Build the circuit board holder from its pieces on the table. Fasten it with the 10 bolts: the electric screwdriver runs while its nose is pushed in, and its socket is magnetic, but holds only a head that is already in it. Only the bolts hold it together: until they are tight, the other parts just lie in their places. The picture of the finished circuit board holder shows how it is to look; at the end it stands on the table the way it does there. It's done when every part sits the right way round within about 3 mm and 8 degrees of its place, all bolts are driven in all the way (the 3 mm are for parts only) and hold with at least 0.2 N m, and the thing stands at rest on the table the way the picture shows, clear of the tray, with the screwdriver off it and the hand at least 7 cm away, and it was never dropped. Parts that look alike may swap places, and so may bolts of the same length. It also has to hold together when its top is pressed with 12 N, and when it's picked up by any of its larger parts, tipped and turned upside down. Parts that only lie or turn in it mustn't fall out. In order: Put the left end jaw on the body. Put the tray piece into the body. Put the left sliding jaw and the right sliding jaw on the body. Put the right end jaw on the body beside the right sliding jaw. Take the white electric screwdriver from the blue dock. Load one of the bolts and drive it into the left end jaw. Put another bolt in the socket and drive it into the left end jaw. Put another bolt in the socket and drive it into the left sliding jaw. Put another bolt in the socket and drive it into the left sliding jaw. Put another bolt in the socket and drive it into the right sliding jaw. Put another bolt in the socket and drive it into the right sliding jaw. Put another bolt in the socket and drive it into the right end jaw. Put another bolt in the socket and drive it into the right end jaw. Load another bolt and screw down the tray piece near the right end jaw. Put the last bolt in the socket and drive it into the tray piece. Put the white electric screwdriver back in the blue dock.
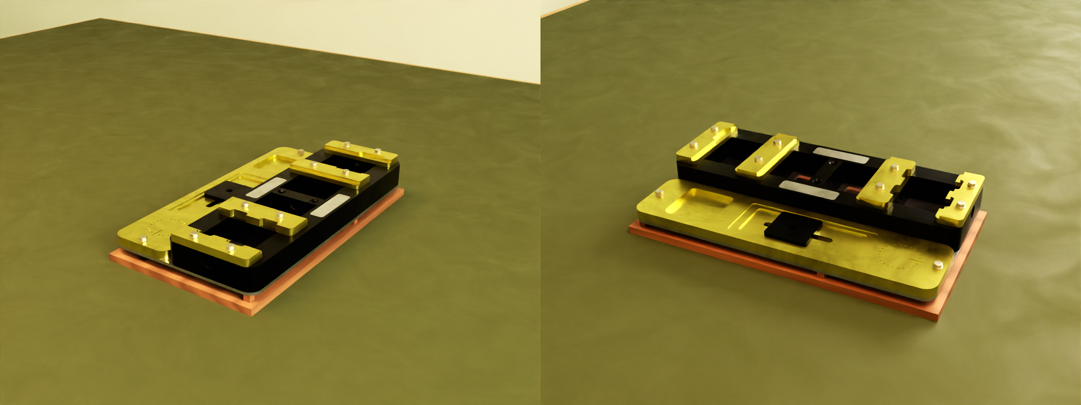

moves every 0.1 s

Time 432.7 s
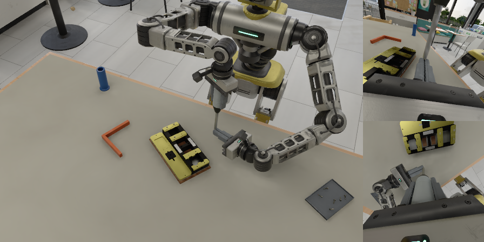C547 R534699453500600500444500583038e474654494 L533734454431513571572500570002e634715448

R500503501
hold
R500502500
R500501500
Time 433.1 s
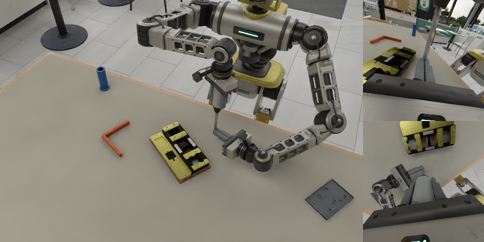C547 R534699453500600500444500583038e474654494 L533734454431513571572500570002e634715448

R500500500
hold
R500500500
hold
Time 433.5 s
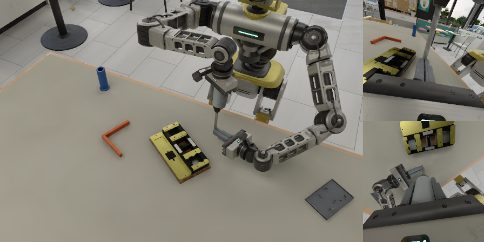C547 R533698453500600500444500583038e474654494 L533734454431513571572500570001e634715448

hold
hold
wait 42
L500499501500500500515
L500499501500500500508
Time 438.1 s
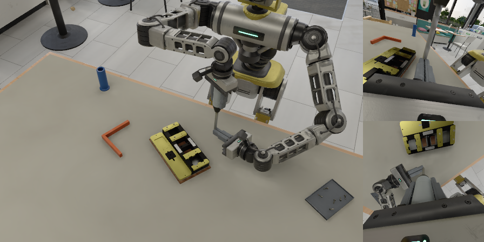C547 R533698453500600500444500583038e474654494 L533734454431513571572500570013e634715448

hold
R500498500 L502501499
R500496500 L503501497
R500494500 L505501495
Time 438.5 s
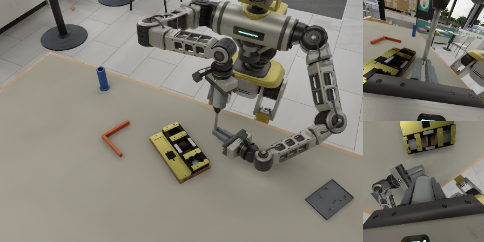C547 R534698453501600500444501583038e474654494 L534733454431512571572500570010e634714448

R499492501 L508502492500500499500
R497491501 L513502489501499494500
R494492502 L517502486502497487500
R486497505 L524504484504494478500
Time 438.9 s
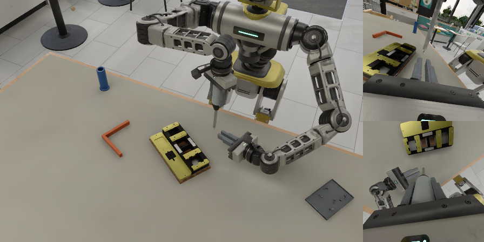C547 R532695454500600500444500583038e474653495 L539734449431518570570492571009e638711447

R477503507 L530506482505492469500
R467510509 L534507480506488463500
R461515511 L537508479506485460500
R459517513e473510530 L539508478506481459500
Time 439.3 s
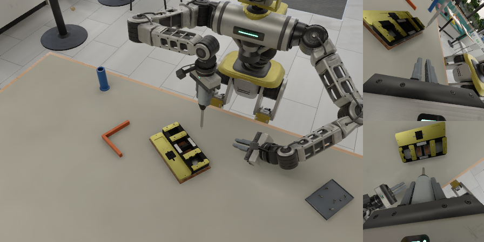C547 R519700457500600499444501583038e464656503 L554738440437548561541454579009e650698443

R460517513 L539508477505478460500
R467516511 L540508477503475462500
R475515508 L541507477501473464500
R484511504 L541506477499470466500
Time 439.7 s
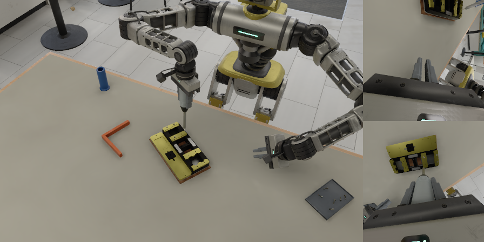C547 R504707462500600500444500583038e455661515 L572741431454578544479443579009e658686443

R493507503 L540506476497467468500
R498502501 L540505476495465470500
R500500500 L541504476493464472500
L542504475492463476500
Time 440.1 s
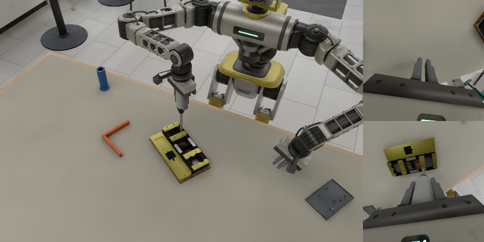C547 R502710463500600500444500583038e454662516 L590743420478596519421471555009e664679445

L542504475491461480500e510489506
L543504475493459484500
L544503477495457488500
L541507478497457493500
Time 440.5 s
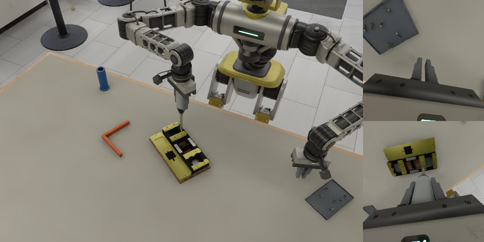C547 R502710463500600500444500583038e454662516 L609745410498600502400498499009e669675449

L537511479499458497500
L530514484500464499500
L521516489500473499500
L512514493499483499500
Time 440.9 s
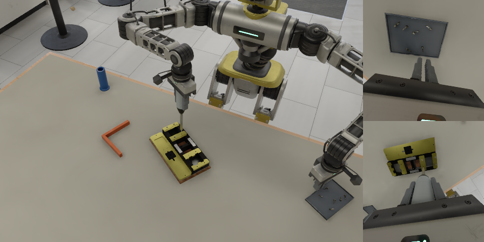C547 R502710463500600500444500583038e454662516 L623751402500600501415501447009e671676451

L505511497499492500500
L502506499500497500500
hold
hold
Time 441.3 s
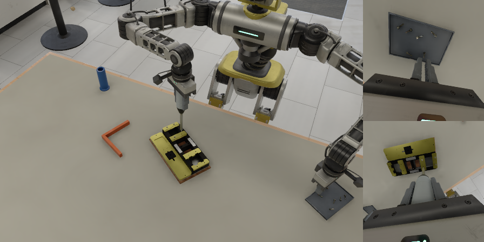C547 R502710463500600500444500583038e454662516 L624754402501600501420501441009e671677451

hold
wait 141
R500500500 L500501500
R500502500 L500503500
R500504500 L501505499
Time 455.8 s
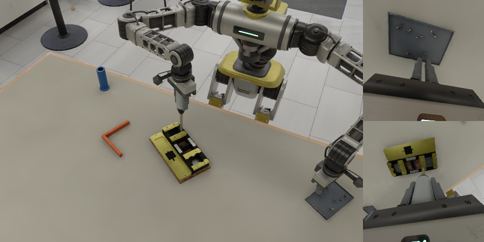C547 R502710462500600500444500583038e454662516 L624754402501600500419501441009e671677451

R500505500 L501507498500499500500
R500504500 L500508499
R500503500 L500508499
R500502500 L501506499
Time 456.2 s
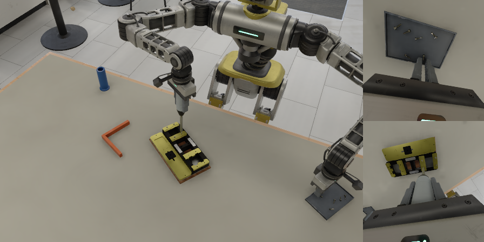C547 R502713462500600500444500583038e454663516 L624757401501600501420501440009e670678450

R500502500 L501504500
R500502500 L500503500
R501502501 L500503500
L500503500
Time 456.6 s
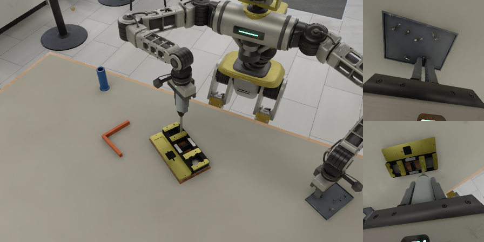C547 R502713462500600500444500583038e454664516 L625759401501600500420501440009e670679450

R500502500 L500503500
R500502500 L500502500
L500502500
L500502500500500500491
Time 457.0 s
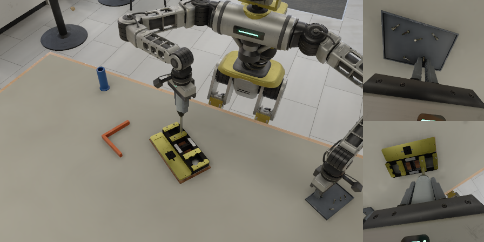C547 R502713463500600499444500583038e454664516 L625759401501600500420501440009e670679450

hold
hold
hold
hold
hold
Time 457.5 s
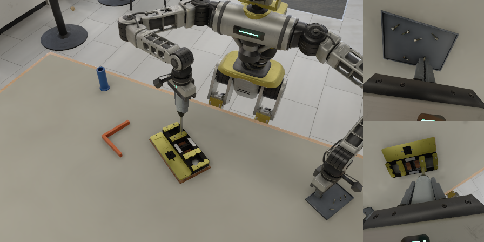C547 R502713463500600499444500583038e454664516 L625759401500600500420500440001e670679450

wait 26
R501501500
R502500500
R502500500
R502499500
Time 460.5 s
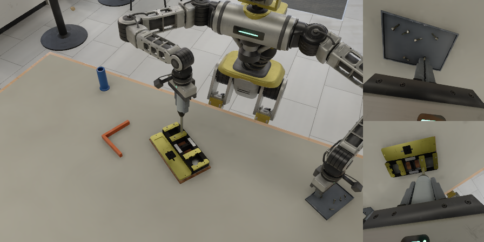C547 R502714463500600500444500583038e454664516 L625759401501600500420501440001e670679450

hold
R501498500
R500499500
R498499500
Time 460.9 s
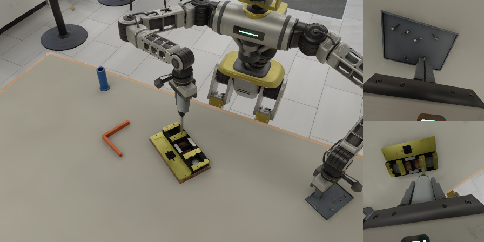C547 R502714463500600500444500583038e454664516 L625759401500600500420501440001e670679450

R498500499
hold
hold
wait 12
R500501500
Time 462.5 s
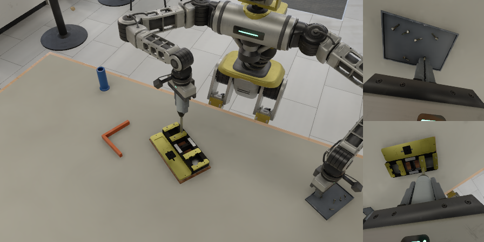C547 R502714463500600500444500583038e454664516 L625759401501600500420501440001e670679450

R500504500
R500506500
R500506500
R500506500
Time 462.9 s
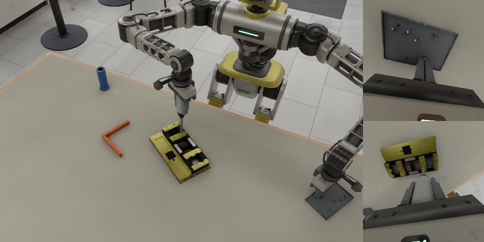C547 R502716463500600500444500583038e454665516 L625759401500600500420500440001e670679450

R500507500
hold
hold
hold
